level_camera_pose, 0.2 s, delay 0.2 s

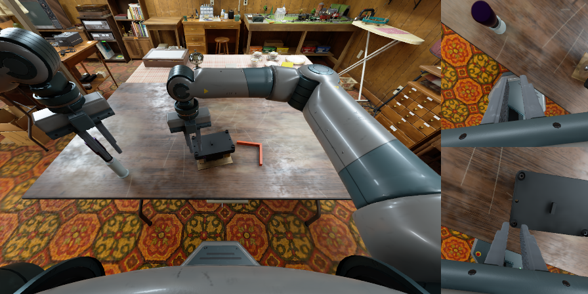R -97 444 364, 0 100 0, 97 0 25, 22. L -329 353 275, 0 100 0, 71 0 70, 22. Base. Head 0 50. Camera 1361, 0 77 64, 100 0 0
R476611341500600500597500525022 L418588319500600500571500570022 B500500500 E500500

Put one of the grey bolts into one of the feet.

R476610341
